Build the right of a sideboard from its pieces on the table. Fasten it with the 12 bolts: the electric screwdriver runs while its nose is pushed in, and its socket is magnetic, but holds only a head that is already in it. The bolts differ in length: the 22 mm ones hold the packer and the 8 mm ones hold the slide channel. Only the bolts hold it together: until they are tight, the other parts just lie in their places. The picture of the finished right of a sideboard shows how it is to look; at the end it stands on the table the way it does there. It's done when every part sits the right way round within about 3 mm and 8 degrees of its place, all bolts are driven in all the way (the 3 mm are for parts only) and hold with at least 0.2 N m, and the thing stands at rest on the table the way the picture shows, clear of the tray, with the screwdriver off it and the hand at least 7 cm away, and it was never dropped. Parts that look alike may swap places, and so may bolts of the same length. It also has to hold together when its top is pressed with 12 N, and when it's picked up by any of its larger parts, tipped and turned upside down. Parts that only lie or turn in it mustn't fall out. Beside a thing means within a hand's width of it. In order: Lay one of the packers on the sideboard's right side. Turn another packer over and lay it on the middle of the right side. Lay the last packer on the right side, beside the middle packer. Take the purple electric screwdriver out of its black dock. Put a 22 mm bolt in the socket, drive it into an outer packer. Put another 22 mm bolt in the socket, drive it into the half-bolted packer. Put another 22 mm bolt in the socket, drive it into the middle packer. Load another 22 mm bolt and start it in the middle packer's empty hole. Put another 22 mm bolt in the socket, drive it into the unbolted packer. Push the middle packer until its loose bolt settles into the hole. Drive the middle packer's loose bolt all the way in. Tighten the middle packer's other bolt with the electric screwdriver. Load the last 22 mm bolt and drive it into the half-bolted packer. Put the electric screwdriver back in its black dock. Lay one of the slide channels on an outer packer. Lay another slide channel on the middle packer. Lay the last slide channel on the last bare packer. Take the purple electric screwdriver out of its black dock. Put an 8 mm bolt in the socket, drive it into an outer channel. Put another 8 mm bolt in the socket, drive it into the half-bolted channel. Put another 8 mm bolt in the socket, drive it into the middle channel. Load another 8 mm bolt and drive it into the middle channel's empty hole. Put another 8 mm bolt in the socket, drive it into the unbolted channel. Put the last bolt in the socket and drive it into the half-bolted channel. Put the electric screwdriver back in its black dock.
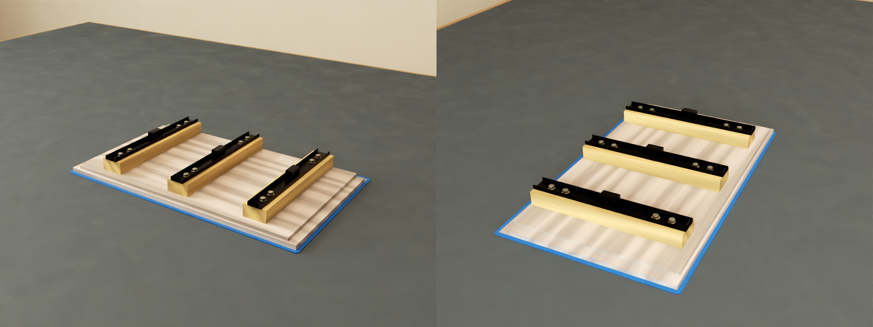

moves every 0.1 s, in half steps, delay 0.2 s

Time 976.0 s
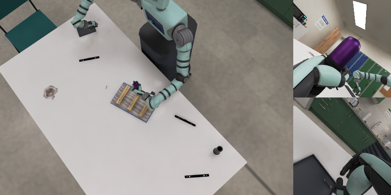C570 R365969577507600503588492548001t514529591i515550592m505537562e387887602 L455931439486489598598515515000t531448587i516472562m504473562e539945451

L503504501
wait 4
L502506499
hold
L502504499
hold
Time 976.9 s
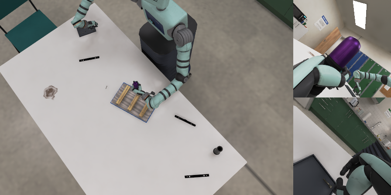C570 R365969577507600503588492548001t514529591i515550592m505537562e387887602 L455931439486489598598515515000t531448587i516472562m504473562e539945451

hold
Lm500490485
hold
Le514484480
hold
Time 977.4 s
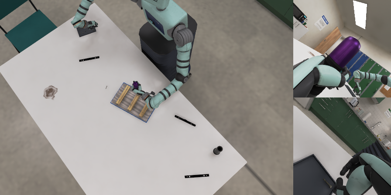C570 R365969577507600503588492548001t514529591i515550592m505537562e387887602 L455931439486489598598515515000t531448587i516472562m504473562e539945451

hold
hold
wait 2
Li500490479
hold
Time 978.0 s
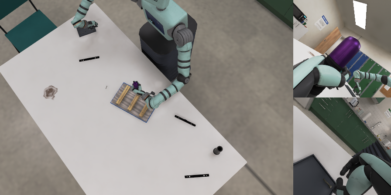C570 R365969577507600503588492548001t514529591i515550592m505537562e387887602 L455931439486489598598515515000t531448587i517472562m505473562e541943448

hold
hold
hold
hold
hold
hold
Li501490479
hold
hold
hold
hold
hold
hold
hold
hold
Lm500490485
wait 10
Li502490479
hold
L503502501
L503498501
L502496499e491506508
L502494499
L503496501500500500500i501490479e491506508
hold
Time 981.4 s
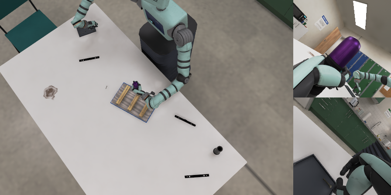C570 R365969577507600503588492548001t514529591i515550592m505537562e387887602 L455931439486488598598515515000t531448587i517472562m505473562e541944449

L503498501
hold
hold
hold
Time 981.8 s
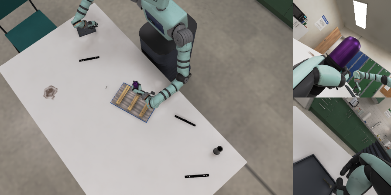C570 R365969577507600503588492548001t514529591i515550592m505537562e387887602 L455930439486489598598514515000t531448587i516472562m505473562e540944450

hold
hold
hold
hold
hold
